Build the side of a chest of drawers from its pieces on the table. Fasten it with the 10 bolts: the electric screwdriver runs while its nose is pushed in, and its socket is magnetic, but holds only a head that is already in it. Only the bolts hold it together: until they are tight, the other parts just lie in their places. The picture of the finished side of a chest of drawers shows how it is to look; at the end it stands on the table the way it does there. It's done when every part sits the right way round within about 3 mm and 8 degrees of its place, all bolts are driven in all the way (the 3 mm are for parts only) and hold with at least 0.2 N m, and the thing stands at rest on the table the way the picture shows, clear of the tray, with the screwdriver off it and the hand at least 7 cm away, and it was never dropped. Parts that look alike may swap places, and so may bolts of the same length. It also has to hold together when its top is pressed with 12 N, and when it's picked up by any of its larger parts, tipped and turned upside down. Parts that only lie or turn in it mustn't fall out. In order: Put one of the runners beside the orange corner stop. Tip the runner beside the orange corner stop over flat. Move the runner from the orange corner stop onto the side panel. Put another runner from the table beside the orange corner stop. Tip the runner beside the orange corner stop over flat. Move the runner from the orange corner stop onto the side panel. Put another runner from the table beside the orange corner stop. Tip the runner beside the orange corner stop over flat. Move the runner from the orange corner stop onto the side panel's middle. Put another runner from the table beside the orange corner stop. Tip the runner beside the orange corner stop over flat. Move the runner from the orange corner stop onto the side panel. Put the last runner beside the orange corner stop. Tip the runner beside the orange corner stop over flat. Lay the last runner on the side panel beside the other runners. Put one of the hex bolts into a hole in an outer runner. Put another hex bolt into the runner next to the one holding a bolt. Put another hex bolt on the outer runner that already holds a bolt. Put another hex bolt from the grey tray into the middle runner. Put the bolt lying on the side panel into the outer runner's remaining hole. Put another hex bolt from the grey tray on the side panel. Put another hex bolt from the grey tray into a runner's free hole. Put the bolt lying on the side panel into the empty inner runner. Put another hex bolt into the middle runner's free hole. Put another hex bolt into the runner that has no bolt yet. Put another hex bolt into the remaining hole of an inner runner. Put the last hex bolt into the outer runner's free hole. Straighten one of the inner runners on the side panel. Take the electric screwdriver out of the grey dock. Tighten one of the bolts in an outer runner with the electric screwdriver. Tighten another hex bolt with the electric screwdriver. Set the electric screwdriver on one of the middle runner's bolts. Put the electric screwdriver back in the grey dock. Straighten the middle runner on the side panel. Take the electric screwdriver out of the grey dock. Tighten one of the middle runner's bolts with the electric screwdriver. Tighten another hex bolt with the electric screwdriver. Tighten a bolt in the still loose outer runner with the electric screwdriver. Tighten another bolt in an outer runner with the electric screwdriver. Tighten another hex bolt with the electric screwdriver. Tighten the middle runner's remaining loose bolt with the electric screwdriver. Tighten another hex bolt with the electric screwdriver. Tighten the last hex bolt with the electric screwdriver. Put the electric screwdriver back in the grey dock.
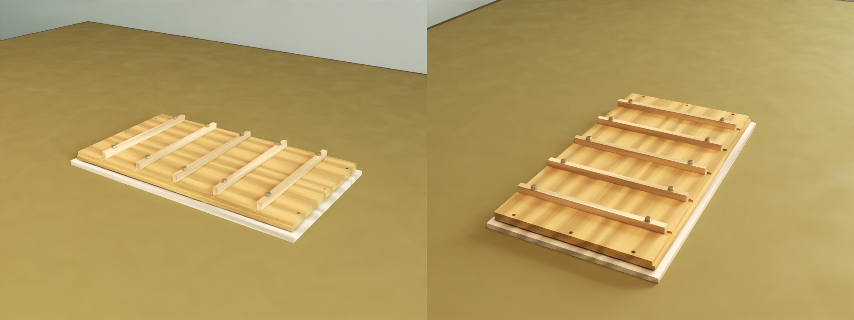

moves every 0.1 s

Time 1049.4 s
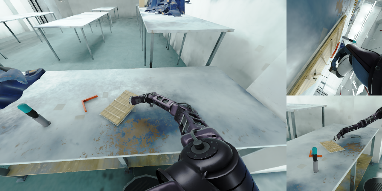C545 R477647385448543574420507440000t515533590i516543591m506536560r491534554l482533549e551600316 E466544

R505490495488507499500
R506495495486509499500
R506497496485510499500
R506497496484510499500l500500499
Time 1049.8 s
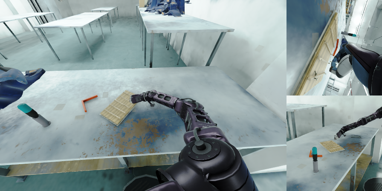C545 R479644383457556571414498449000t515533590i516543591m506536560r491534554l482533549e556594318 E466544

R506498496484510498500
R506499496484510498500
R506498496484510498500
R506498496484510499500
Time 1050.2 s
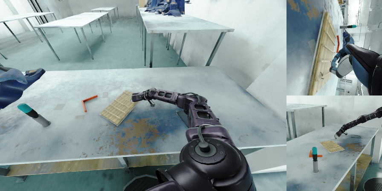C545 R483644382470574560406490466000t515533590i516543591m506536560r491534554l482533548e559587320 E466544

R507498496484510499500
R506498497483510498500
R506498497484510498500
R506498497484510498500i500499500
